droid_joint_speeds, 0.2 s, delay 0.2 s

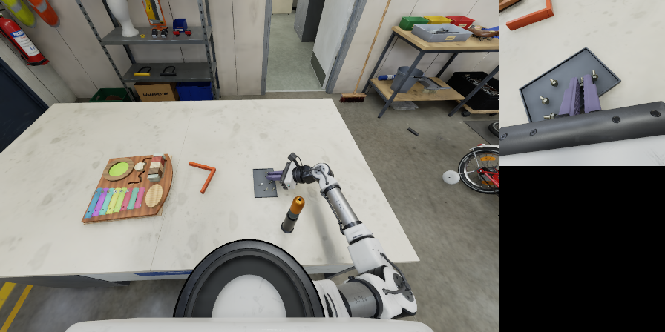R joints 90 58 -99 96 -68 60 -74, 708 -92 22, 33 78 -53, 92 -39 0, 8. Torso joints 660. Base. Head 0 52. Camera 245 0 685, 62 0 -79, 0 -100 0

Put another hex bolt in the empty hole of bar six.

[-0.03, 0.23, 0.08, 0.27, -0.02, 0.02, 0.26, 0.93, 0.000, 0.000, 0.000, 0.00, 0.00, 0.00]
